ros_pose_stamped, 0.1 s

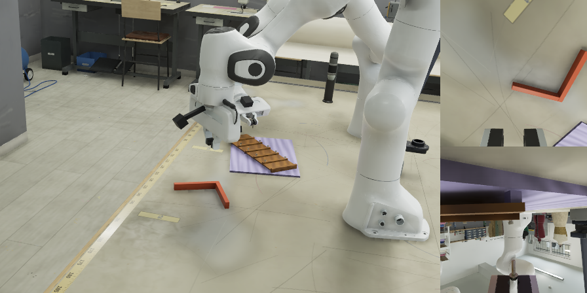R 468 -91 75, -64 68 -37, -74 -68 3, 6. L 481 470 200, 0 0 -100, 68 -74 0, 17. Camera 202 1715 701, 19 -91 -37, -97 -23 7
right_pose: {position: {x: 0.4683, y: -0.0909, z: 0.0746}, orientation: {x: -0.754, y: 0.342, z: 0.519, w: 0.213}}
right_gripper: {position: 0.0060}
left_pose: {position: {x: 0.4813, y: 0.4696, z: 0.2002}, orientation: {x: -0.932, y: -0.364, z: -0.001, w: 0.000}}
left_gripper: {position: 0.0165}

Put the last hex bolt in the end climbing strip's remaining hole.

right_pose: {position: {x: 0.4670, y: -0.0849, z: 0.0573}, orientation: {x: -0.751, y: 0.331, z: 0.523, w: 0.229}}
right_gripper: {position: 0.0000}
left_pose: {position: {x: 0.4812, y: 0.4698, z: 0.2001}, orientation: {x: -0.932, y: -0.364, z: -0.001, w: 0.001}}
